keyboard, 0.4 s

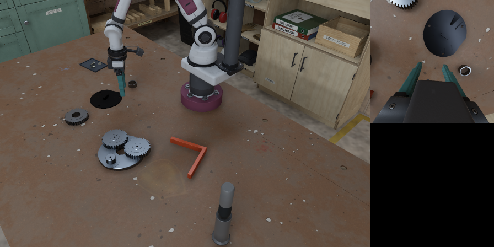R -244 693 1027, 0 100 -1, -10 1 99, 54. Camera 758, 0 65 76, 100 0 0

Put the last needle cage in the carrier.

> d3 f3 w56 e37
